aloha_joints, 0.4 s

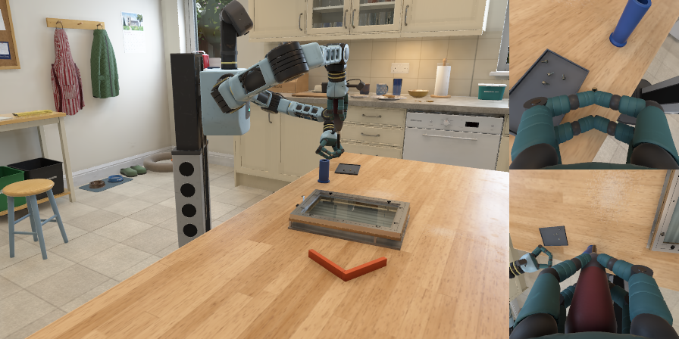R joints 122 48 -104 111 -66 77 -7, 446 -117 276, 11 23 -97, -37 -90 -25, 7, tips 19 -11 129, 19 12 129, -19 10 128, -19 -11 129. L joints 49 55 -63 92 107 -67 33, 468 161 45, -6 -66 -75, -97 -13 19, 0, tips 19 5 108, 19 -5 108, -19 -5 108, -19 5 108. Torso joints 636. Base. Camera 198 -1501 485, -4 96 -28, 100 3 -1
[0.856, 0.960, -1.094, 1.602, 1.873, -1.171, 0.575, 0.00, 0.019, 0.005, 0.108, 0.019, -0.005, 0.108, -0.019, -0.005, 0.108, -0.019, 0.005, 0.108, 2.127, 0.830, -1.812, 1.934, -1.155, 1.351, -0.114, 0.06, 0.019, -0.011, 0.129, 0.019, 0.012, 0.129, -0.019, 0.010, 0.128, -0.019, -0.011, 0.129, 0.636, 0.000, 0.000, 0.000]

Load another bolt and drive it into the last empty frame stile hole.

[0.776, 0.865, -0.994, 1.386, 2.124, -1.316, 0.149, 0.00, 0.019, -0.004, 0.100, 0.019, 0.009, 0.096, -0.019, 0.009, 0.096, -0.019, -0.009, 0.096, 2.077, 0.577, -1.789, 1.840, -1.177, 1.273, 0.033, 0.00, 0.017, -0.002, 0.126, 0.022, -0.008, 0.118, -0.016, -0.005, 0.120, -0.016, 0.009, 0.118, 0.637, 0.000, 0.000, 0.000]
